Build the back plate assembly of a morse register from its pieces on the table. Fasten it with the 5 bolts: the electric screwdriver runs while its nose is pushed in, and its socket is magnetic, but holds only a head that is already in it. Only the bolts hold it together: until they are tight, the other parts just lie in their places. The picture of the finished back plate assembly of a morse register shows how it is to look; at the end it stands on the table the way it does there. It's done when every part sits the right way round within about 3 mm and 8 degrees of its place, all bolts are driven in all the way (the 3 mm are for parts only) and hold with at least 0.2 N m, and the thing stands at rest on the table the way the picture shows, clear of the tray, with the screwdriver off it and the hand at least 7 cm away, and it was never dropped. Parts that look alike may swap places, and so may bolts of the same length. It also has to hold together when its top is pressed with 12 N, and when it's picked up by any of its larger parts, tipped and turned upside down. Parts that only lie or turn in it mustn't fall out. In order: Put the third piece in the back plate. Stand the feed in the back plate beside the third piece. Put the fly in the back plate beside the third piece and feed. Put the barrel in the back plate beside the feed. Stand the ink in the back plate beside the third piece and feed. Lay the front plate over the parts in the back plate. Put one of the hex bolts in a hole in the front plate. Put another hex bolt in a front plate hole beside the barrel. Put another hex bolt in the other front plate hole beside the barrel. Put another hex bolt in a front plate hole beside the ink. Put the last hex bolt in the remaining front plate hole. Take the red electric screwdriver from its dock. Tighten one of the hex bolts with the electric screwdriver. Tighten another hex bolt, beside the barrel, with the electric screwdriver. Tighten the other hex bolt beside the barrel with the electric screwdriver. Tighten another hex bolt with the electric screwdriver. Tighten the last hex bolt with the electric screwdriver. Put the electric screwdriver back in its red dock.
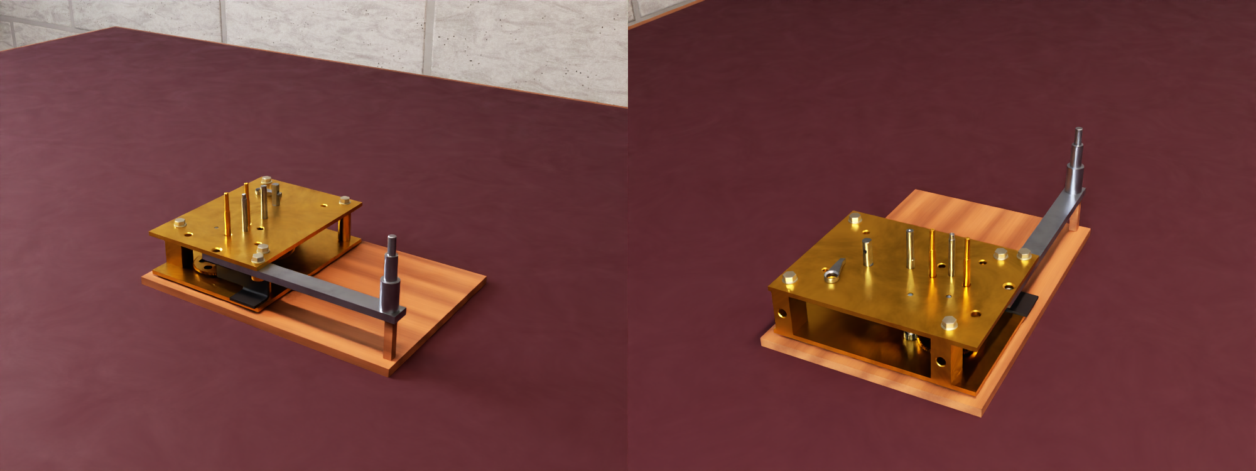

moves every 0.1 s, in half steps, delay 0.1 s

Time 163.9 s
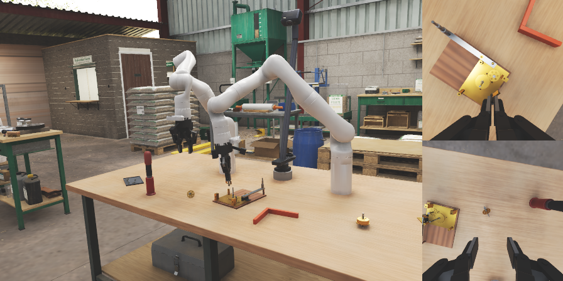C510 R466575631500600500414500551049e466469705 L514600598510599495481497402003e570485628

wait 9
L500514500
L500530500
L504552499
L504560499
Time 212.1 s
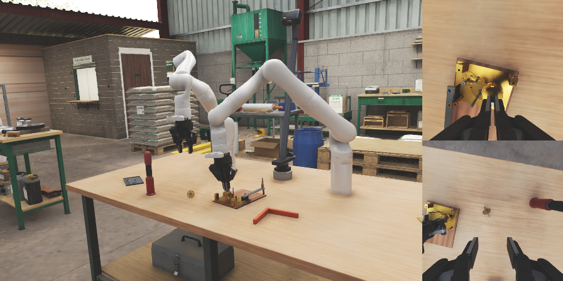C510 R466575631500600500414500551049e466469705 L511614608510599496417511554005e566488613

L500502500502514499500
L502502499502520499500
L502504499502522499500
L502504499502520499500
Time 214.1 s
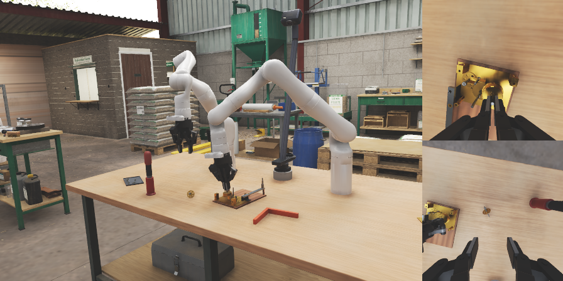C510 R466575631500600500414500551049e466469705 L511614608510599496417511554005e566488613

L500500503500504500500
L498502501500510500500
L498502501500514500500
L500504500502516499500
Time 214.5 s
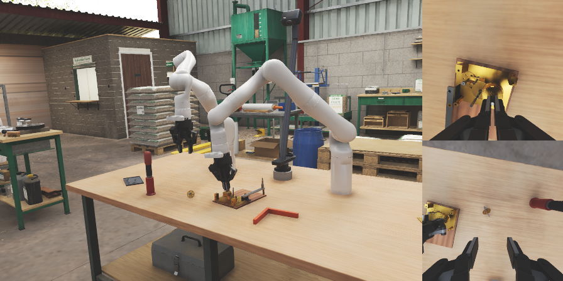C510 R466575631500600500414500551049e466469705 L511614608510599496419511558005e566488613

L500502500502516499500
L499504498502516499500
L499502498502514499500
L500504497503512500500
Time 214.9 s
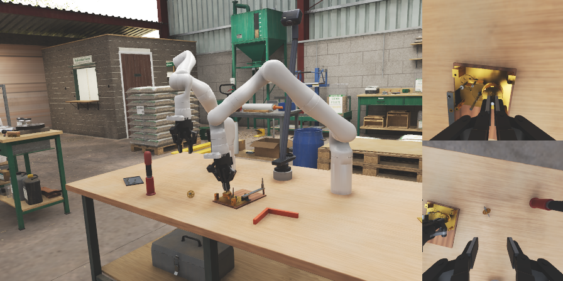C510 R466575631500600500414500551049e466469705 L511615608511599495426511566005e566489612

L502502499
L500500500500502500500
hold
hold
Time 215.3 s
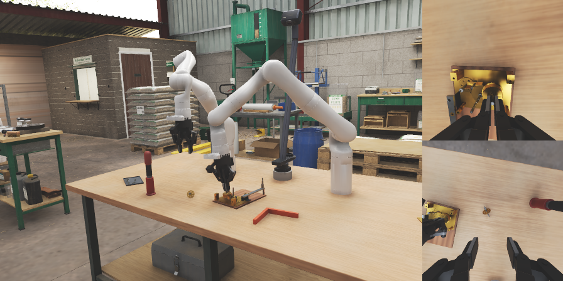C510 R466575631500600499414500551049e466469705 L511615608511599496430510570005e566489611

hold
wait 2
L500498500498494501500
L500498500498488501500
L500496500498480501500
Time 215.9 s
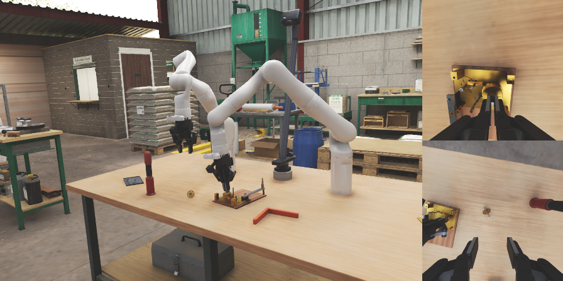C510 R466575631500600500414500551049e466469705 L511615608510599495427511567005e566489611

L500494500498472501500
L500494500498476501500
L498498501498486501500
hold
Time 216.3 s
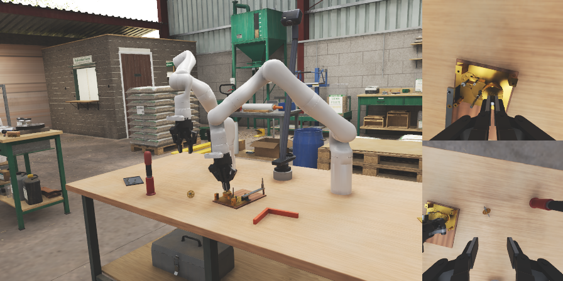C510 R466575631500600500414500551049e466469705 L511614608510599496417511555005e566488612

L500500500
L499500496
hold
L499500498500508500500
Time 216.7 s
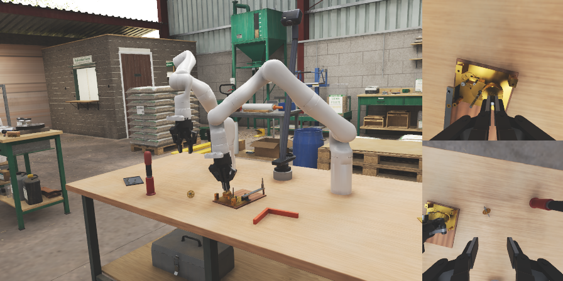C510 R466575631500600500414500551049e466469705 L511614608510599496417511554005e566488613

L500502500502516499500
L500504500502520499500
L500504500502522499500
L500506500502520499500
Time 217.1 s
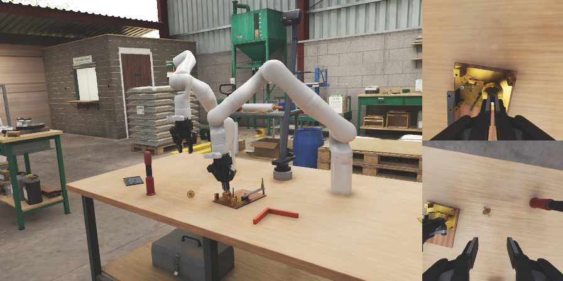C510 R466575631500600499414500551049e466469705 L511614608510599495424511564005e566489612

L502506499502514499500
L502506499502508499500
hold
hold
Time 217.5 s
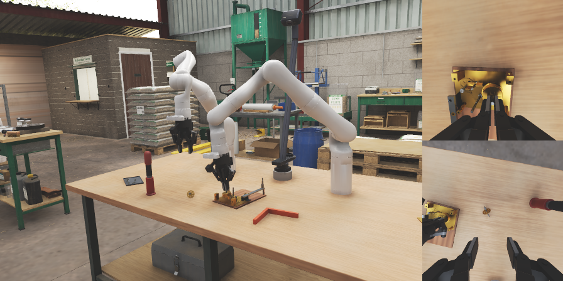C510 R466575631500600500414500551049e466469705 L510614608510599495430510570005e566489610

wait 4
L503506500500496500500
L503504500498488501500
L503502500498478501500
L502500499497472500500
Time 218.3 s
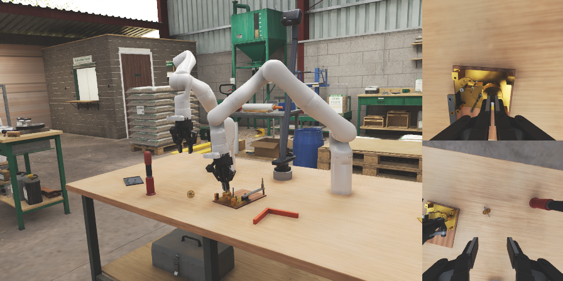C510 R466575631500600500414500551049e466469705 L510614608510599495426510566005e566489611

L502498499497476500500
L501498502498484501500
hold
L500496503
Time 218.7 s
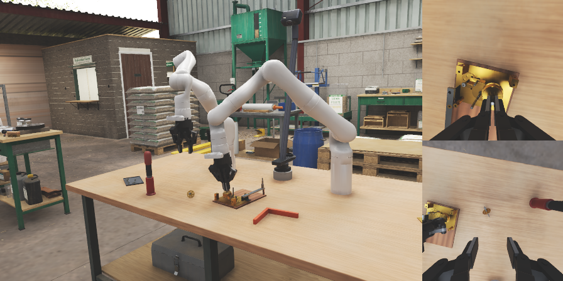C510 R466575631500600500414500551049e466469705 L511614608510599496417511554005e566489612

hold
L500496503
hold
L502498503
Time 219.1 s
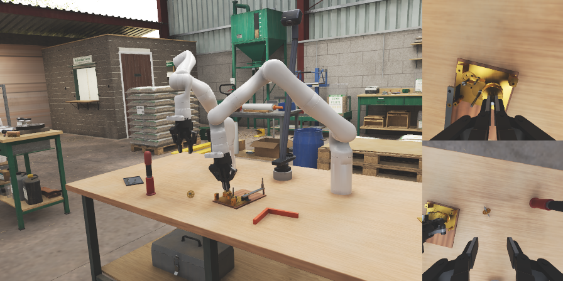C510 R466575631500600500414500551049e466469705 L511614608510599496417511554005e566488612

L502500503500502500500
L500502503500508500500
L498502501502512499500
L499504498502516499500
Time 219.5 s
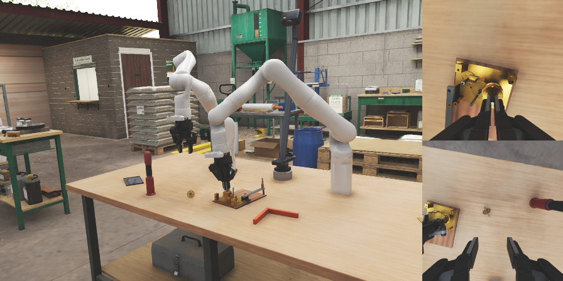C510 R466575631500600500414500551049e466469705 L511614609510599496419511558005e567488612

L500504497502516499500e497502500
L502504499502516499500
L500504500502516499500
L502506499502514499500
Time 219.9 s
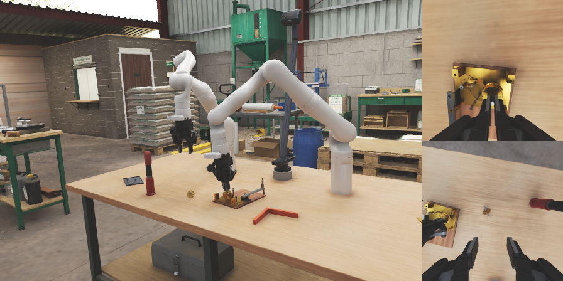C510 R466575631500600500414500551049e466469705 L511614608510599495427511568005e566488612

hold
L503506500
hold
hold
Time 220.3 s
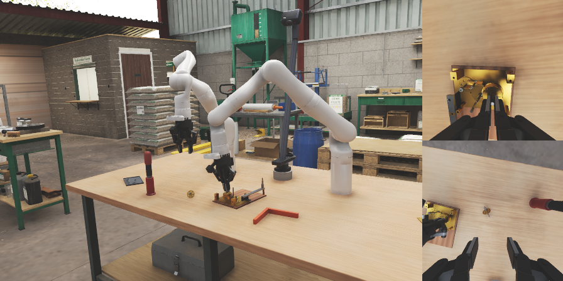C510 R466575631500600500414500551049e466469705 L511615608510599496429510570005e566489611

hold
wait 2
L500500500500496500500
L500498500498488501500
L500496500498480501500
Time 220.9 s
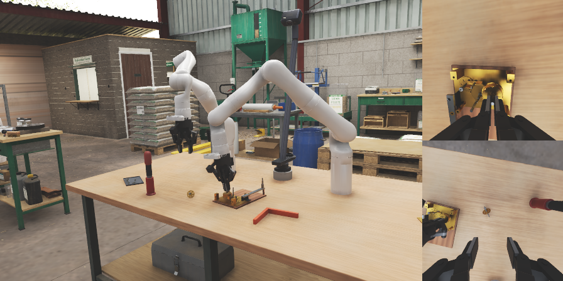C510 R466575631500600500414500551049e466469705 L511615608510599496428511568005e566489611

L500494500498474501500
L500494500498476501500
L497496500498484501500
L497498500
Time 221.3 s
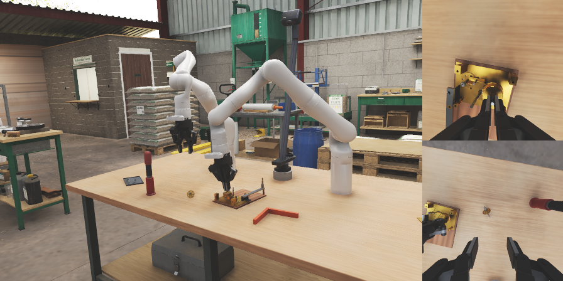C510 R466575631500600500414500551049e466469705 L511614608510599496418511557005e566488612

hold
L500500497
L499500496
hold
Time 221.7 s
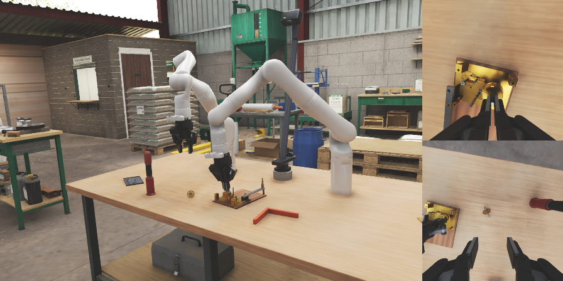C510 R466575631500600500414500551049e466469705 L511614608510599496417511554005e566488612

L500498497
L502500499500506500500
L500502500502514499500
L500504500502520499500
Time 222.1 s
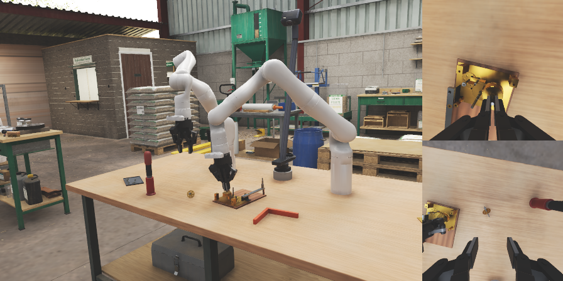C510 R466575631500600500414500551049e466469705 L511614607510599496418511557005e566488612

L500504500502522499500
L502506499502520499500
L502506499502516499500
L502506499502510499500
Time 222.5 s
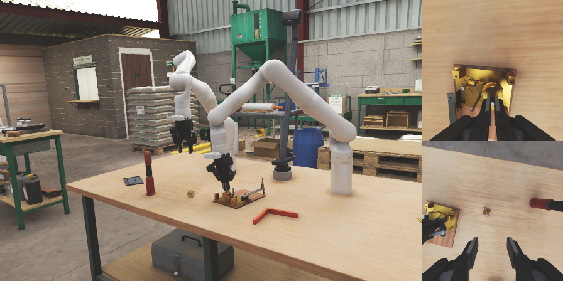C510 R466575631500600499414500551049e466469705 L511614608510599496428510568005e566488610

hold
hold
hold
hold
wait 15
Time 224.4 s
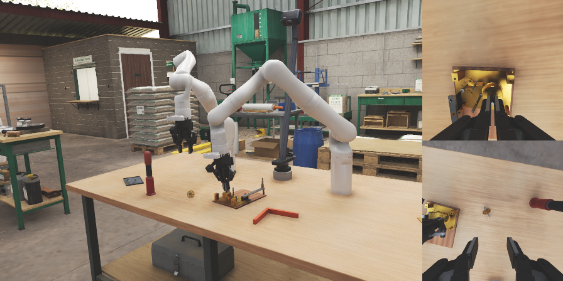C510 R466575631500600500414500551049e466469705 L511614608510599496430510571005e566489610

hold
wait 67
L503504500
L503500500
L503496500499496498500
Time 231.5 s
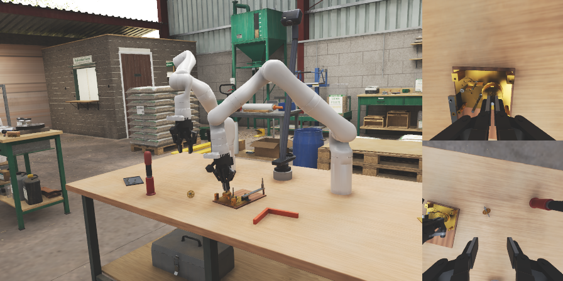C510 R466575631500600500414500551049e466469705 L511614608510599496430510571005e566488610

L501494502499492498500
L498494501498482501500
L500498503497474502500
L500498503497476502500
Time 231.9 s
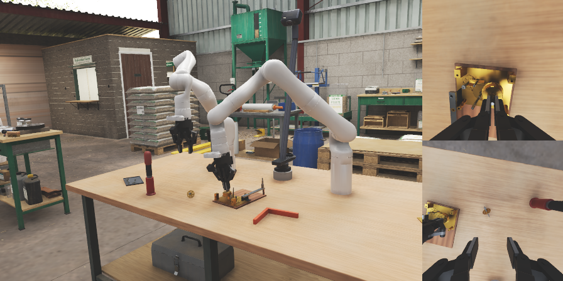C510 R466575631500600500414500551049e466469705 L511614608510599496422511561005e566488611

L501498504498482501500
L500498500498490501500e500500513
L500500500500496500500
hold
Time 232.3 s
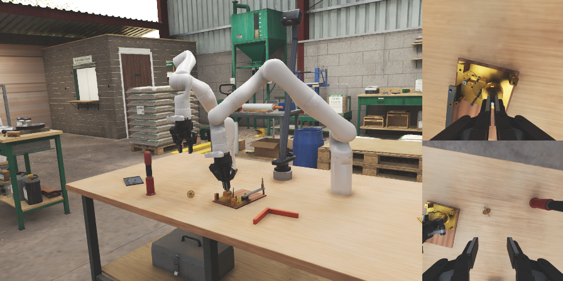C510 R466575631500600500414500551049e466469705 L511614608510599496417511554005e567488613

hold
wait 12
L500500500
L499502498
L500504500500508500500
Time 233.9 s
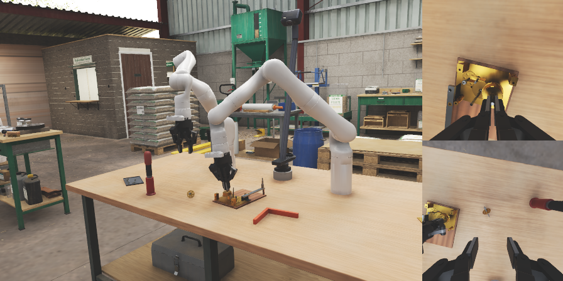C510 R466575631500600500414500551049e466469705 L511614608510599496417511554005e566488613

L500504500502516499500
L501504502502522499500
L500502500502522499500
L501502502502518499500
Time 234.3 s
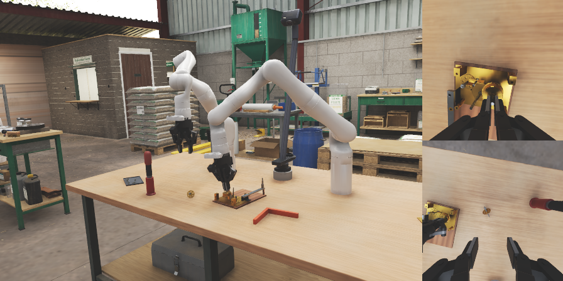C510 R466575631500600500414500551049e466469705 L511614608510599495424511564005e566488612

L502502499502514499500
hold
hold
hold
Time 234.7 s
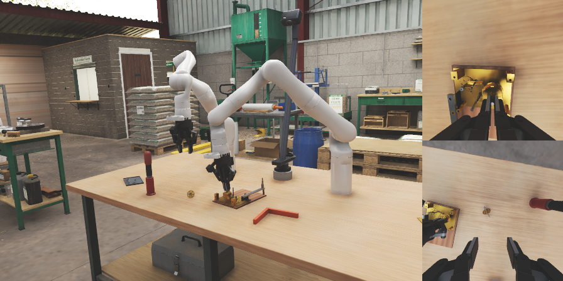C510 R466575631500600500414500551049e466469705 L511615608510599495430511570005e566488611

hold
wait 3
L500500500500492500500
L499498498498484501500
L499496498496476501500
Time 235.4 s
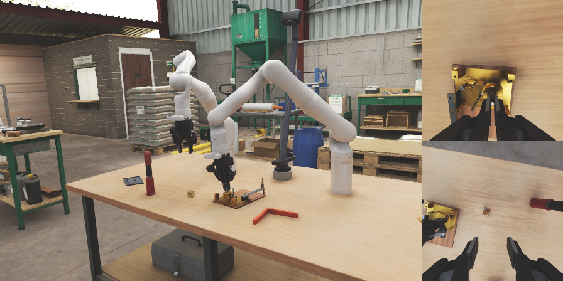C510 R466575631500600500414500551049e466469705 L511615608510599496426511566005e566488611

L500494500496472501500
L498494501498480501500
hold
L498500501500504500500
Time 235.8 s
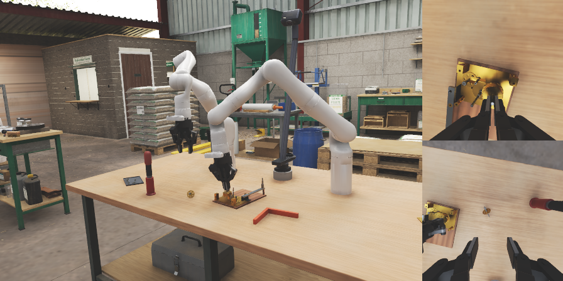C510 R466575631500600500414500551049e466469705 L511614608510599496417511555005e566488613

L500504500502514499500
L500506500502520499500
L500504497502522499500
L500502500502520499500
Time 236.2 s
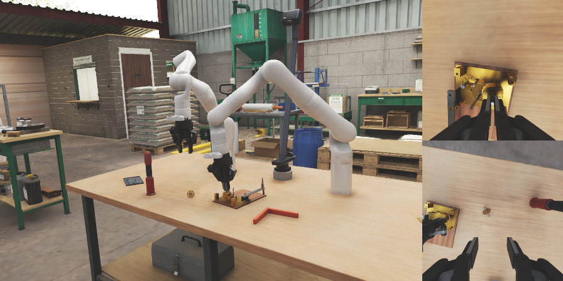C510 R466575631500600500414500551049e466469705 L511614608511599495424511563005e566489612

L502502499502516499500
hold
hold
hold
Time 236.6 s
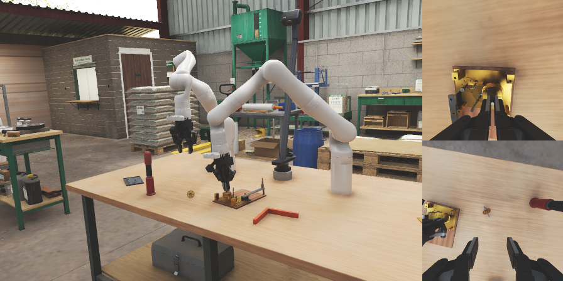C510 R466575631500600499414500551049e466469705 L511614608510599495430511570005e566489610

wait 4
L501502502500494500500
L501500502500488500500
L501498502498480501500
L498496501498476501500
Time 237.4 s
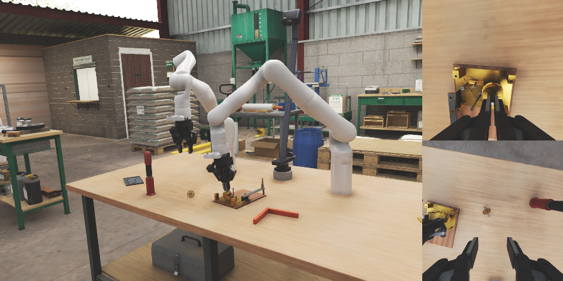C510 R466575631500600500414500551049e466469705 L511615608511599496424511564005e566488611

L497494500498478501500e501498517
L498494501498484501500
L500496503498492501500
L500498503
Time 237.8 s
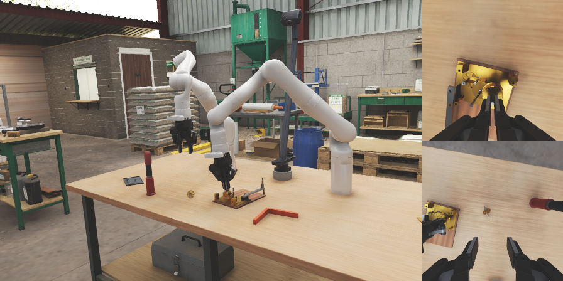C510 R466575631500600500414500551049e466469705 L511614608510599496417511554005e566488614

L500500500500502500500
L501500502500508500500
L500502500502512499500
L500502500502516499500
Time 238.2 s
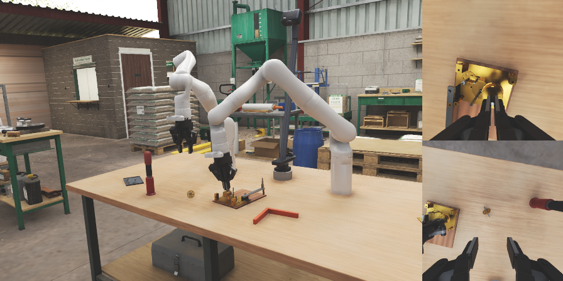C510 R466575631500600500414500551049e466469705 L511614609510599496420511558005e566488613

L500504497502518499500
L500504500502518499500
L500502500502516499500
L500502500502512499500
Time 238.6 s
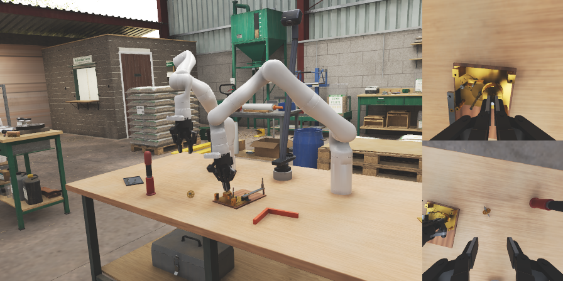C510 R466575631500600500414500551049e466469705 L511615608511599495427511567005e566488612

hold
L501500502500502500500
hold
hold
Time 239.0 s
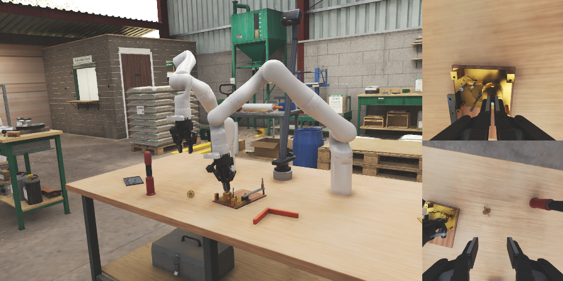C510 R466575631500600500414500551049e466469705 L511615608510599495430511570005e566488611

L500500500
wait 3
L500498500501500502500
L502498499504500505500
L505498496505500509500
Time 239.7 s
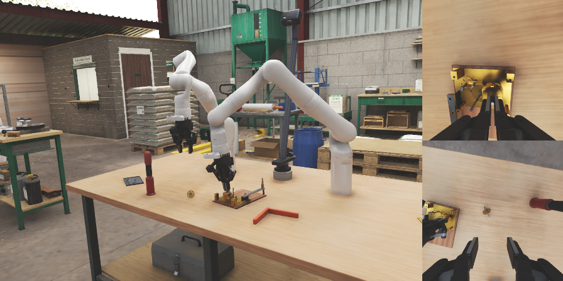C510 R466575631500600500414500551049e466469705 L511615608510599496430510570005e567488611

L503500495505500509500
L505498496505500509500
L503498498505500509500
L503498498503500508500
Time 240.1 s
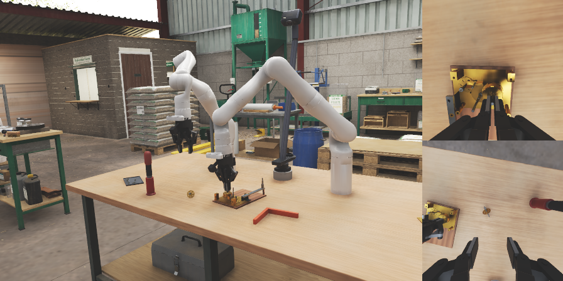C510 R466575631500600499414500551049e466469705 L512615608504600499429504571005e570485608

L502500499
L502500499501500502500
hold
hold
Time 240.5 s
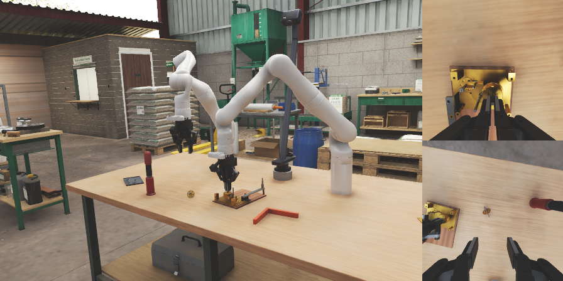C510 R466575631500600499414500551049e466469705 L513615607501600501429500571005e572483607

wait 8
L500500500500500500514
L500500500500500500506
hold
hold
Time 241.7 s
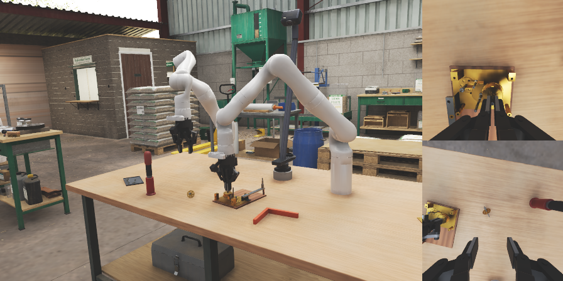C510 R466575631500600500414500551049e466469705 L513615607501600501429500571006e572483606

hold
hold
hold
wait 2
L500494500
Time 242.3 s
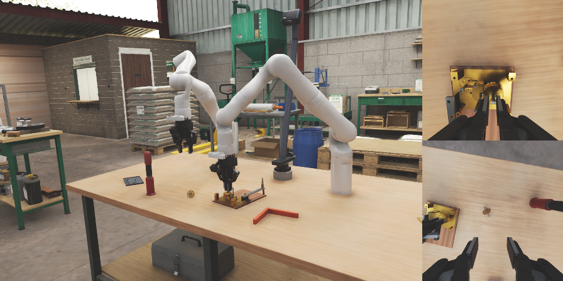C510 R466575631500600500414500551049e466469705 L513615607501600501429500571012e572483607

L499482498
L497468500
L498460501
L500456503
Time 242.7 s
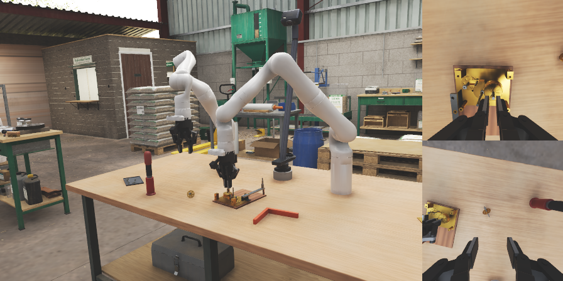C510 R466575631500600500414500551049e466469705 L512609607500600501429500571012e574481607

L498454501499500498540
L500462500499500498540
L500470500500500500540
L502484499500500500540
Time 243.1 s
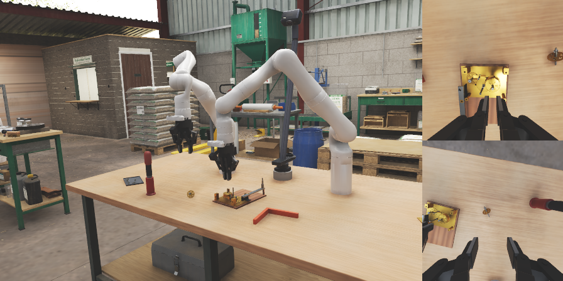C510 R466575631500600500414500551049e466469705 L513601608501600500429500571033e578478607

L502492499500500500523
hold
L500500500
hold
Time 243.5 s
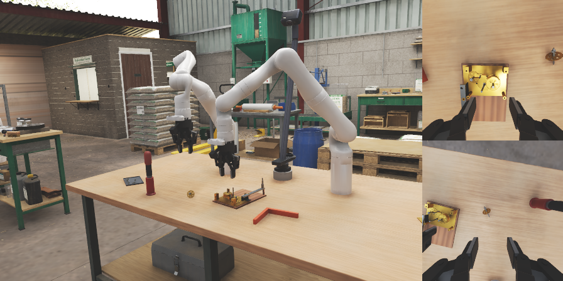C510 R466575631500600500414500551049e466469705 L513600607501600500429500571056e578477607

hold
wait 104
R500500500500500500504
R502512499500498500500 L506492495500498500500
R505532493502494499500 L516482488500496500500
